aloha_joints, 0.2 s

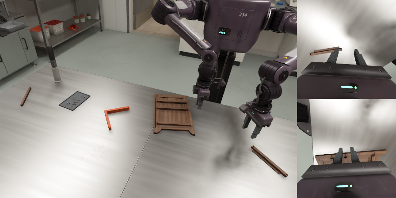R joints 101 20 -122 108 -59 1 -113, 409 -69 816, 1 0 -100, 95 31 1, 24. L joints 97 26 -114 77 -71 11 -96, 559 165 858, -1 0 -100, -83 -55 1, 50. Torso joints 700. Base. Camera 1313 -59 1490, -76 -24 -60, -33 94 4
[1.700, 0.461, -1.988, 1.344, -1.245, 0.190, -1.671, 0.45, 1.761, 0.356, -2.134, 1.883, -1.031, 0.010, -1.974, 0.22, 0.700, 0.000, 0.000, 0.000]

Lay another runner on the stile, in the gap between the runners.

[1.682, 0.482, -1.968, 1.286, -1.263, 0.185, -1.364, 0.45, 1.771, 0.360, -2.128, 1.891, -1.038, 0.018, -1.971, 0.22, 0.695, 0.000, 0.000, 0.000]
